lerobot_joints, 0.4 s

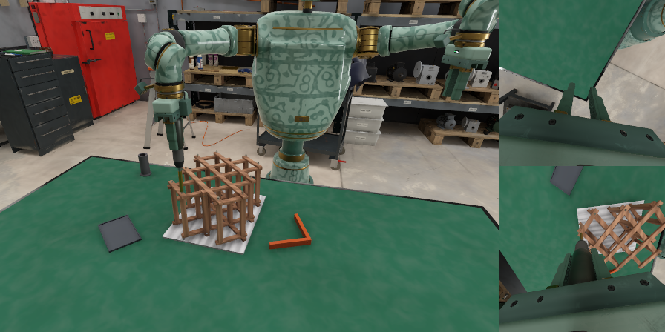R joints 94 51 -91 67 -123 108 -99, 550 -405 331, 1 2 -100, -99 16 0, 34. L joints 110 58 -91 96 145 -127 -8, 465 336 446, 0 0 -100, -100 5 0, 26. Torso joints 418. Base. Camera 1241 -232 628, -88 2 -47, 2 100 2
{"right_j1.pos": 94.3, "right_j2.pos": 50.6, "right_j3.pos": -91.0, "right_j4.pos": 67.3, "right_j5.pos": -123.0, "right_j6.pos": 108.1, "right_j7.pos": -98.7, "right_grip.pos": 31, "left_j1.pos": 109.9, "left_j2.pos": 57.7, "left_j3.pos": -91.0, "left_j4.pos": 95.7, "left_j5.pos": 145.1, "left_j6.pos": -127.0, "left_j7.pos": -8.4, "left_grip.pos": 24, "t1.pos": 418.0, "forward.pos": 0.0, "left.pos": 0.0, "turn_left.pos": 0.0}

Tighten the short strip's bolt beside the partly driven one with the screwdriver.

{"right_j1.pos": 94.5, "right_j2.pos": 50.5, "right_j3.pos": -91.0, "right_j4.pos": 67.2, "right_j5.pos": -123.0, "right_j6.pos": 108.3, "right_j7.pos": -98.8, "right_grip.pos": 22, "left_j1.pos": 110.0, "left_j2.pos": 57.8, "left_j3.pos": -91.0, "left_j4.pos": 95.8, "left_j5.pos": 145.0, "left_j6.pos": -127.0, "left_j7.pos": -8.4, "left_grip.pos": 24, "t1.pos": 418.0, "forward.pos": 0.1, "left.pos": 0.1, "turn_left.pos": 0.0}
